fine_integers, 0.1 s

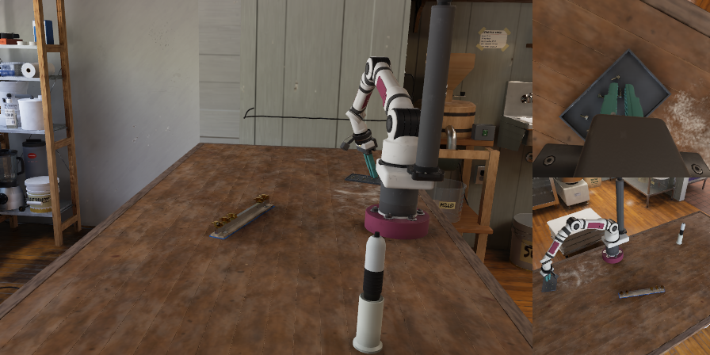R 0 -522 25, -35 -13 -93, -36 93 0, 9. Camera 251 1308 470, 8 -96 -25, -100 -9 2
49,-52204,2507,5008,-27182,979,949

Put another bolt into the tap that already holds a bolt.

123,-52270,2007,5004,-27189,978,974
